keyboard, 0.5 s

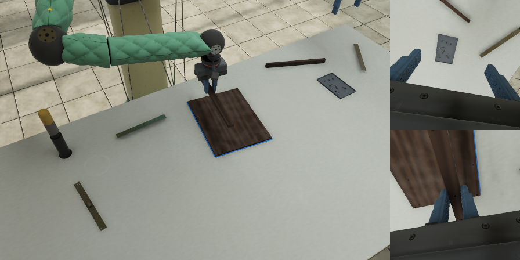R 50 825 916, 0 100 0, -94 0 -35, 20. L 597 644 1195, 0 100 0, 88 0 47, 110. Base. Camera 966, -1 76 65, 100 1 0

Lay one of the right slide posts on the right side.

R> a37 f72 s24 x20
